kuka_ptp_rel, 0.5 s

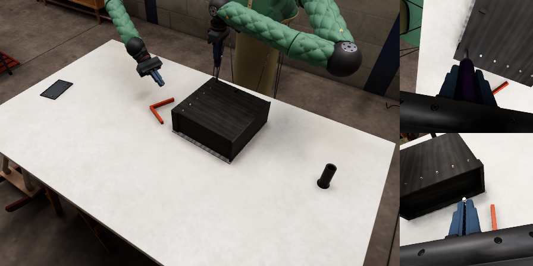R joints 57 62 -81 119 -78 25 -41, 660 -134 922, 23 83 -50, 96 -27 0, 2. L joints 78 39 -83 138 83 -96 12, 480 55 1040, 0 0 -100, 100 6 0, 27. Torso joints 739. Base. Camera 1524 628 1758, -59 -38 -71, -54 84 0

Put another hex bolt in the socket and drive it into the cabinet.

R: PTP_REL {A1 -0.04, A2 0.04, A3 0.01, A4 0.03, A5 0.02, A6 -0.04, A7 -0.06}
R: GRIP(0.0)
L: PTP_REL {A1 3.38, A2 -5.21, A3 2.72, A4 -7.28, A5 4.43, A6 -1.89, A7 -1.88}
L: GRIP(17.5)
